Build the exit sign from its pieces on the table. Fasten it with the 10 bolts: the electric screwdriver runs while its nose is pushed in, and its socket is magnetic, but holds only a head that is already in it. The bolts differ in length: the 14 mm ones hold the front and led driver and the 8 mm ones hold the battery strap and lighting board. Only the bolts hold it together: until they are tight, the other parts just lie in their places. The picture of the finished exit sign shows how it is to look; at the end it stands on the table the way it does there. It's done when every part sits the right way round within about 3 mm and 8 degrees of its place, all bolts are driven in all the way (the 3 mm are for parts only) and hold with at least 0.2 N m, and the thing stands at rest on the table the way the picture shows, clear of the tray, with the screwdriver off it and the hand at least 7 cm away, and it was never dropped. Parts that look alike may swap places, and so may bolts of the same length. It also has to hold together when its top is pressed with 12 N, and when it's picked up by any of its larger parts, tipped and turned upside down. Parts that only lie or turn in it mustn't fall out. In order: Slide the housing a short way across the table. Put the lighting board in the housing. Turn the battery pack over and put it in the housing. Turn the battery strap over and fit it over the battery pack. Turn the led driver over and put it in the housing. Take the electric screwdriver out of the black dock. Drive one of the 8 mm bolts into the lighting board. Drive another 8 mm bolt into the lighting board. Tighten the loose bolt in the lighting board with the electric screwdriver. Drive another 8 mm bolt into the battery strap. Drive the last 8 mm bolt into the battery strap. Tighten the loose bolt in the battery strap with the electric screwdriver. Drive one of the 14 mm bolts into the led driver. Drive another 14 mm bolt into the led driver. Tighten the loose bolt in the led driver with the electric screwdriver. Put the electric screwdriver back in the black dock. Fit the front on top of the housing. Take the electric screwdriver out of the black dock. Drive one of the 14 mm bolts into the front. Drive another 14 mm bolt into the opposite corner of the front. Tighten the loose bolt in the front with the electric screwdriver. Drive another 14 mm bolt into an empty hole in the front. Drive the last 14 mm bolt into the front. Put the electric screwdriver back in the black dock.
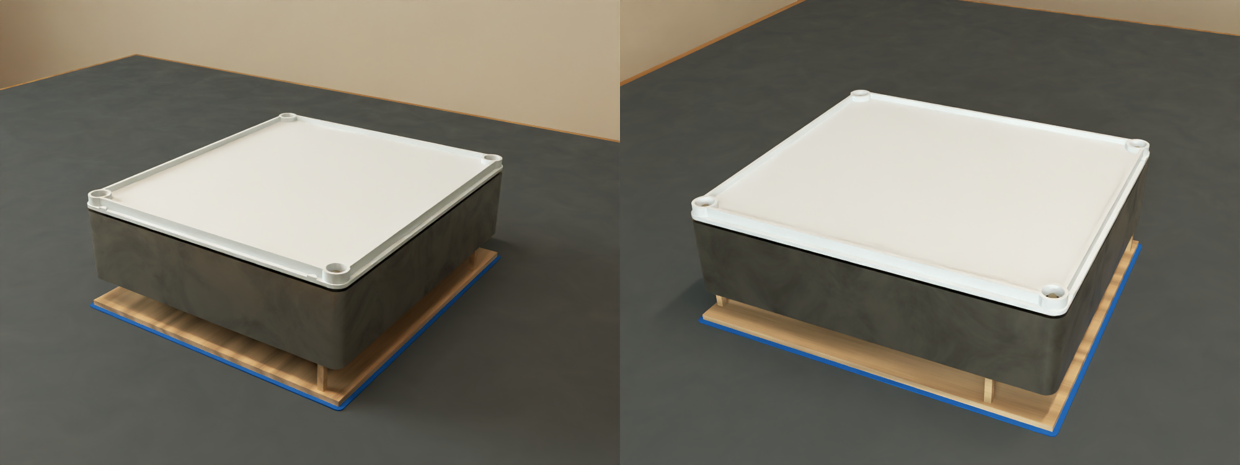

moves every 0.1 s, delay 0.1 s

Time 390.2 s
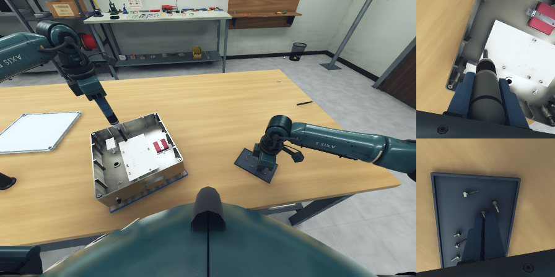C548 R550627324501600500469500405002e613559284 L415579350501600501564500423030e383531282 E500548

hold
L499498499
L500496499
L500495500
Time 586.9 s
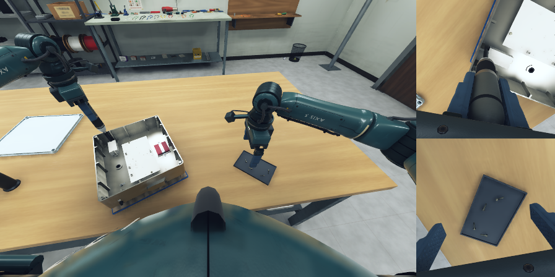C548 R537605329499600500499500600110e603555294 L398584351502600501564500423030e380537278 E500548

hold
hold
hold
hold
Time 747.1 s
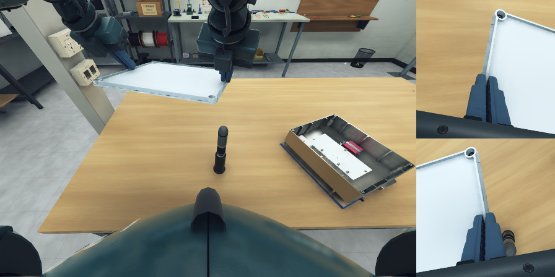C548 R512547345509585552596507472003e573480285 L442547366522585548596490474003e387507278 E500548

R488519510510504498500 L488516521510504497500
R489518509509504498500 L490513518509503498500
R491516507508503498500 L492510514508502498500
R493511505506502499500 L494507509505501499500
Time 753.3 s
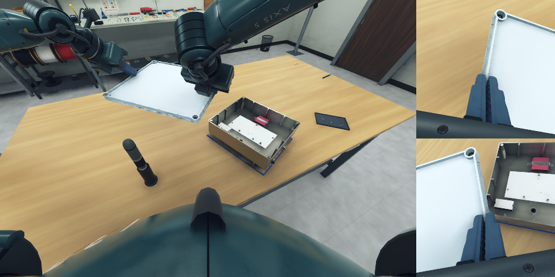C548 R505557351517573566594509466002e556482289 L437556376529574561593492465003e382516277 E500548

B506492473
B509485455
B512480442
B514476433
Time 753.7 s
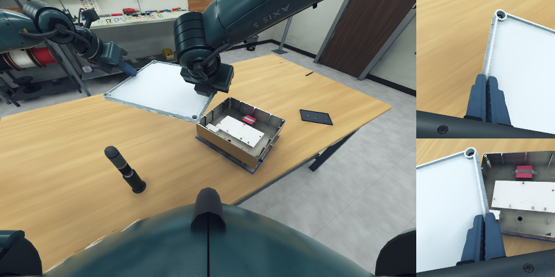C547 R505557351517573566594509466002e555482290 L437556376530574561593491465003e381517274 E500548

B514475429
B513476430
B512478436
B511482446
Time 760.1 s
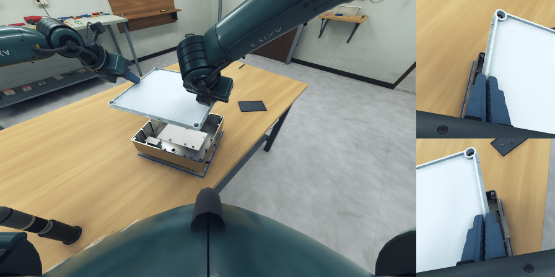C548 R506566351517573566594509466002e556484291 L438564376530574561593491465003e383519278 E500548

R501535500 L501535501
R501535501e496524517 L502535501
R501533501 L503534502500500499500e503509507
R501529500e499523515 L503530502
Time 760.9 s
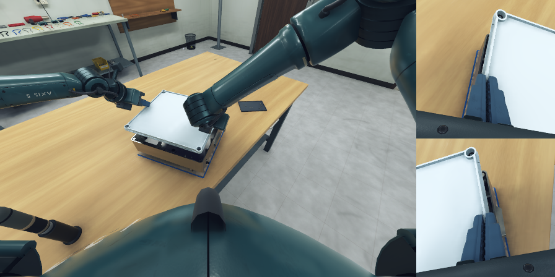C548 R506590351518573566593508465002e552501303 L439589377530574561593492464003e384527282 E500548

R499503499 L502502499500500499500
hold
hold
hold
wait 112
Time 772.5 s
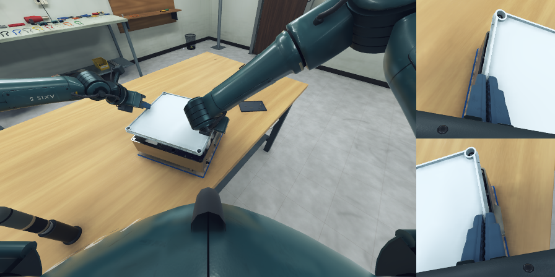C548 R507592351518573566593508465002e552503303 L439591377530574561593492464003e384528283 E500548

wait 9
Re503503501 L501499500
R500500500 L501501500
R500503500e507509505 L501504500
R501507500 L501507499
R501510500500501501500e504513506 L500511499
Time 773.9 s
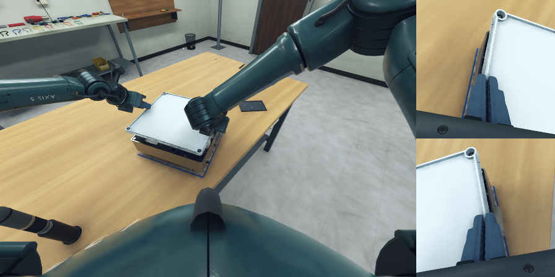C548 R507593351518573566593508465002e554504304 L439592377530574561593492464003e384529283 E500548

R500512500 L500513499
R500512499 L500513500
R500512499e501512504 L500513500
R500510499e504514505 L500511500
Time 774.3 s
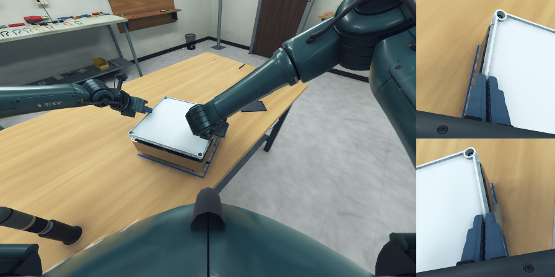C548 R507598351518574565593508465003e554510306 L439597377530574561593491464003e385531284 E500548

R501508499 L500509500
R501506499e505510503 L500506500
R500504499501500501500 L499504499e502499502
R500502500
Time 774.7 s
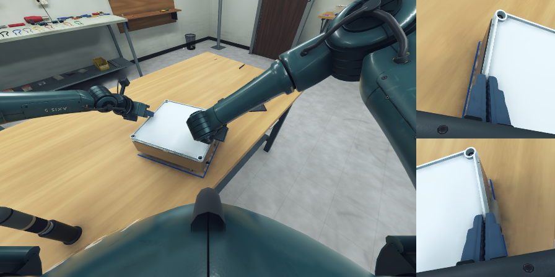C548 R507602351518574565593508465003e555515308 L439602377530574561593491464003e385533285 E500548

R501501500 L500499500
hold
R500500499500500500500
R500500499
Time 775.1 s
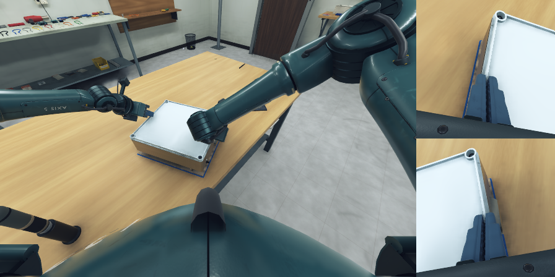C548 R507602351518573566593509465003e556515308 L439601377530574560593491464003e386531285 E500548

hold
hold
hold
hold
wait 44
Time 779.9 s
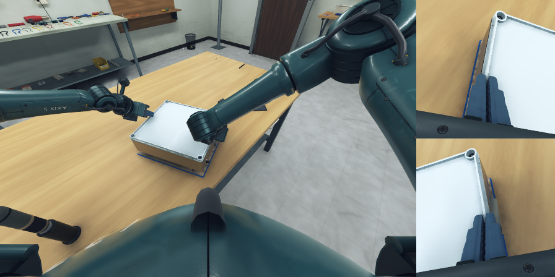C548 R507602351518573566593509465003e556515308 L439601377530574560593491464003e386531285 E500548

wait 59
R500498500 L500498500
R501496500 L500495500
R502493501500499500500 L500492498500499500500
R504490503500497500500 L500491494500497499500
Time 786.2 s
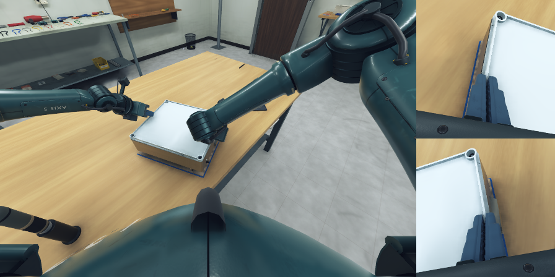C548 R507601351518573566593509465003e556515308 L439601377530574560593491464003e386531285 E500548

R507489506501494501500 L501490490500494499500
R510488510501491501500 L502490485500490500500
R513489513500487500500 L505491479499487500500
R516492516500483500500e539500496 L507493473499484499500
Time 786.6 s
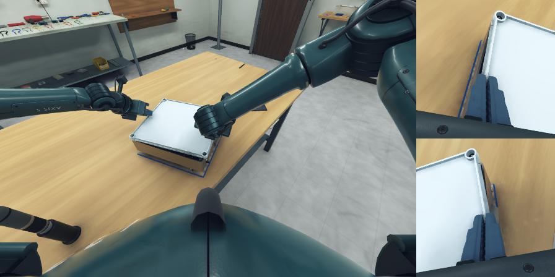C548 R510598353512573567596509473003e562512307 L440597373525574563596492472003e384529283 E500548

R516495517501481501500e546509496 L510495468500481499500
R516497518501480501500e546513494 L512495467500479499500
R513497519500479501500e541513492 L514497467500479499500
R511496520500479501500e537515491 L516498466500479499500
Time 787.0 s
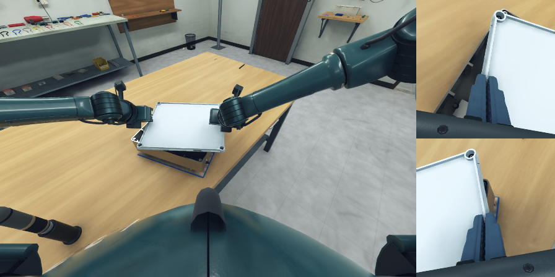C548 R516596360494573568600509500003e579514305 L443596361507574567600492499003e382531281 E500548

R509496520501480501500e532516491 L517499467500480500500
R508496518501480500500e523512492 L519499468500480500500
R506497516500482500500e516509494 L519499472500482499500
R503498513500485501500 L516497477500485499500
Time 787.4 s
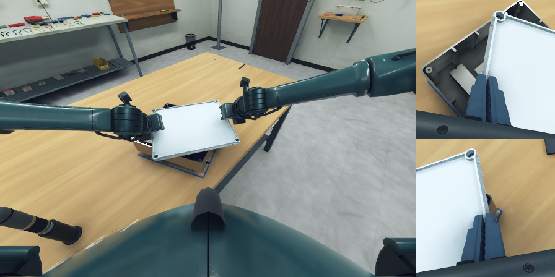C548 R520595368474573563595509530002e592520302 L450595347487574566596492528003e389532289 E500548

R502498509500489501500e505503498 L512497483500488500500
R502498506501493500500 L508499488500492500500
R501498504501496500500 L505500494500496499500
Re501502500 L502500497
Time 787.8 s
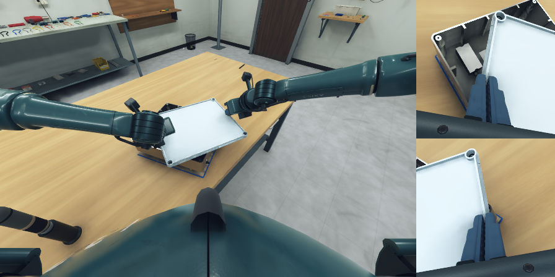C548 R521595372463573557588509546002e594521301 L456594339475574563589491545003e398533296 E500548

hold
hold
L500499499500500500500
hold
hold
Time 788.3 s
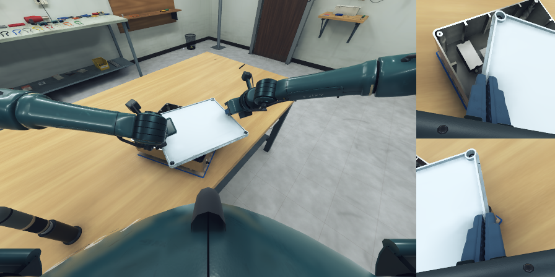C548 R521595373462573557588508547002e595521301 L457594339475574562588491546003e399533297 E500548

L499499500
hold
B502497505
B507491514
B513484526
B519477537
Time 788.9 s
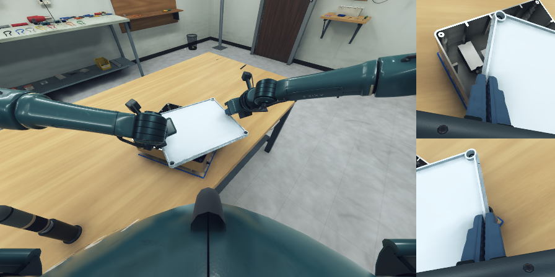C547 R521594373462573557588508547002e595521301 L457594339475574562588491546003e399533297 E500548

L500500500 B524472546
B527469551
B528468553
B527468552
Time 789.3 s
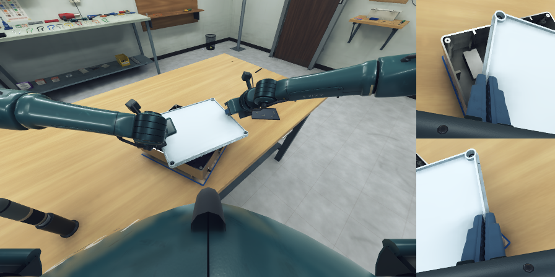C547 R521595373462573557588508547002e595521301 L456594339475574562588491546003e398533297 E500548

R501499500 B525470548
B521474542
B517480533
B511487522
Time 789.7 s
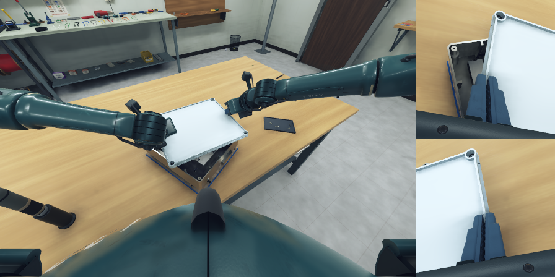C548 R521595373462573557588509547002e595521300 L456594339475574562588491546003e398533296 E500548

B505494510
B502496506
B503492510
B505485520
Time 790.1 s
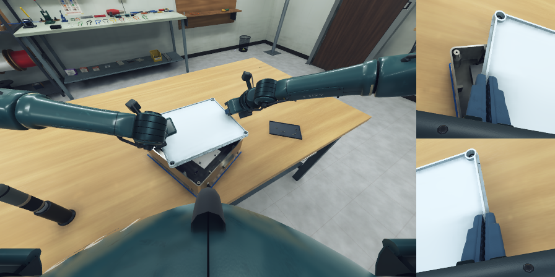C548 R521595373462573557588508547002e595521301 L457594339475574562588491546003e399533297 E500548

B508478528
B511472535
B513468540
B514466544
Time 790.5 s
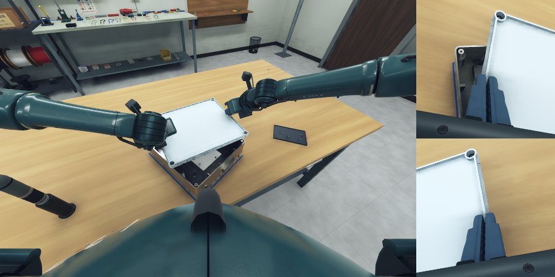C547 R521595373462573557588508547002e595521301 L457594339475574562588491546003e399533297 E500548

B515465545
B515466544
B513468542
B512471538
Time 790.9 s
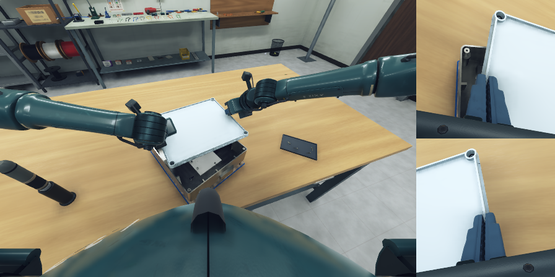C548 R521595373462573557588509547002e595521301 L456594339475574562588491546003e398533297 E500548

B510475532
B508480525
B505487517
B502494508
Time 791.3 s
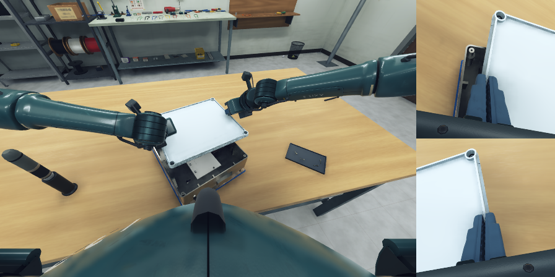C548 R521595373462573557588509547002e595521300 L456594339475574562588491546003e398533296 E500548

B500496505
B500493509
B501486518
B502479526
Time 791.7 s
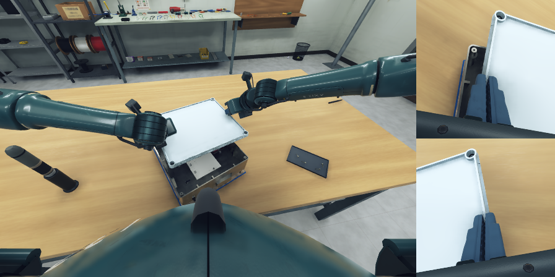C547 R521595373462573557588508547002e595521301 L457594339475574562588491546003e399533297 E500548

B502473533
B502468538
B503465542
B503464543
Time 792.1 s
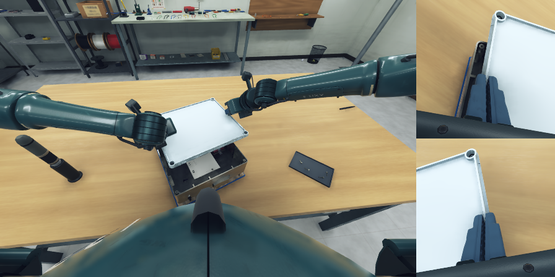C548 R521595373462573557588508547002e595521301 L457594339475574562588491546003e399533297 E500548

L500499500499500500500 B503465544
B503466542
B503468539
B503472535
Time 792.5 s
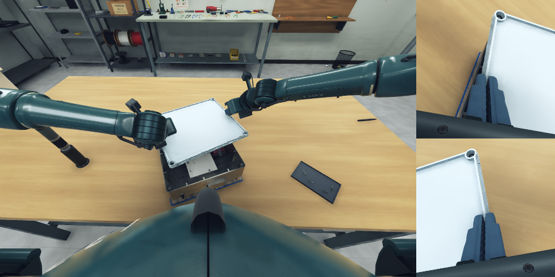C547 R521595373462573557588509547002e595521301 L457594339475574562588492546003e399533297 E500548

B502477529
B501483521
B500489513
B500495506
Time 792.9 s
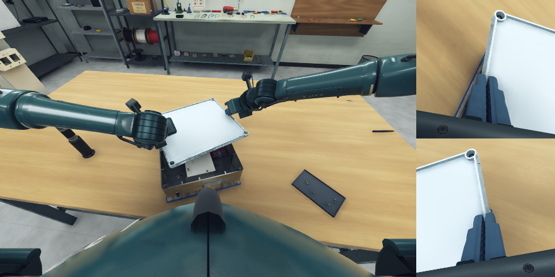C548 R521595373462573557588509547002e595521300 L457594339475575562588492546003e399533297 E500548

B499496506
B498491512
B496483522
B494476529
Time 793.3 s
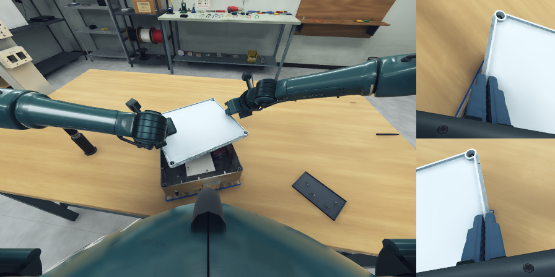C548 R521595373463573557588508547002e595521300 L457594339475575562588492546003e399533297 E500548

B493471536
B492467540
B492465543
B491464544
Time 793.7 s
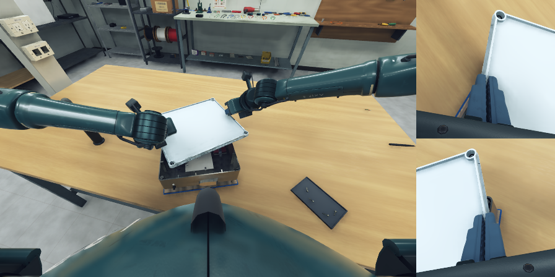C548 R521595373462573557588508547002e595521301 L457594339475575562588492546003e399533297 E500548

B492465544
B492467541
B494471536
B494476529
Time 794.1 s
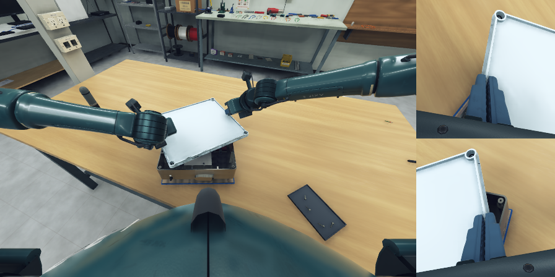C547 R521595373462573557588508547002e595521301 L457594339475574562588492546003e399533297 E500548

B496483522
B497489514
hold
L499500500
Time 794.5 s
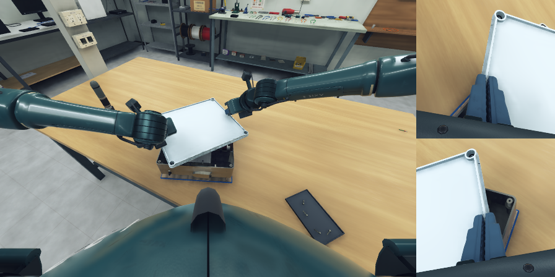C547 R521595373462573557588509547002e595521301 L457594339475574562588492546003e398533297 E500548

hold
hold
hold
hold
hold
